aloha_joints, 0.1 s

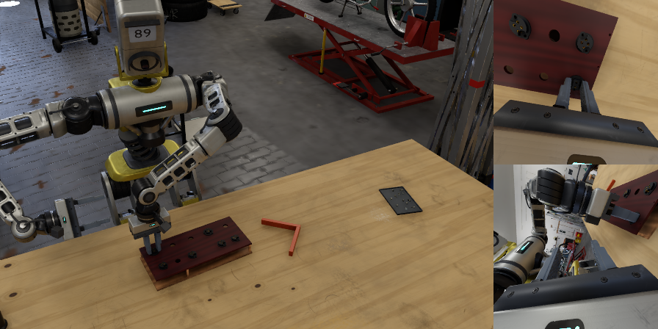R joints 58 90 -97 110 -2 69 -68, 283 -232 949, 0 100 -3, 50 -3 -87, 57. L joints 95 -14 -118 79 -79 63 90, 366 -122 819, 1 0 -100, 2 -100 0, 19. Torso joints 386. Base. Camera 1405 -361 1794, -74 39 -55, 47 88 0
[1.664, -0.239, -2.060, 1.373, -1.374, 1.092, 1.566, 0.17, 1.018, 1.575, -1.686, 1.926, -0.028, 1.197, -1.180, 0.52, 0.386, 0.000, 0.000, 0.000]

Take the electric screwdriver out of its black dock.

[1.689, -0.230, -2.040, 1.389, -1.360, 1.110, 1.567, 0.17, 1.066, 1.629, -1.614, 1.889, -0.160, 1.222, -1.021, 0.57, 0.386, 0.000, 0.000, 0.000]
